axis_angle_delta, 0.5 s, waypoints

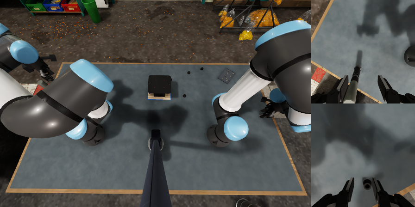R 207 -737 59, -3 6 -100, 81 -58 -6, 41. L 349 616 260, 1 -1 -100, -83 -55 -1, 65. Camera -99 0 842, 43 0 -90, 1 -100 0

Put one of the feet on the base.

right position: -0.8 -1.7 -0.3; rotation: -0.85 -0.44 0.29 3.5
left position: -1.4 9.0 -0.4; rotation: 0.10 0.07 -0.99 5.2; gripper: 6.8
